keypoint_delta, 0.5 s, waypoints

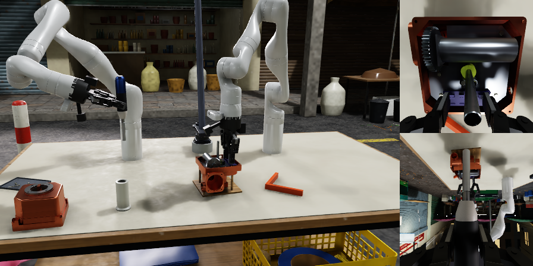R -264 197 1126, 93 33 14, -14 0 99, 32. L 105 396 1193, -1 100 -1, -27 0 96, 48. Camera 513, 0 25 97, 100 0 0

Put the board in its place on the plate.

R500500500495500531504501469 L499501499501500511505500491
